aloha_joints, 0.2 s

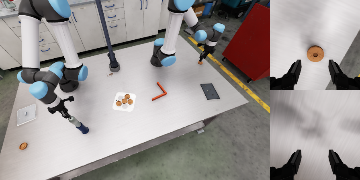R joints -24 -15 145 129 89 -134, 375 -415 80, 0 1 -100, 94 33 0, 55. L joints -85 1 136 137 90 -65, 228 783 62, 0 0 -100, -34 94 0, 55. Camera 871 -69 829, -56 16 -81, 33 94 -4
[-1.480, 0.017, 2.370, 2.386, 1.574, -1.131, 0.64, -0.427, -0.265, 2.535, 2.254, 1.555, -2.338, 0.65]

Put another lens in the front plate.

[-1.480, 0.017, 2.370, 2.386, 1.574, -1.130, 0.64, -0.545, -0.212, 2.492, 2.273, 1.572, -2.400, 0.65]
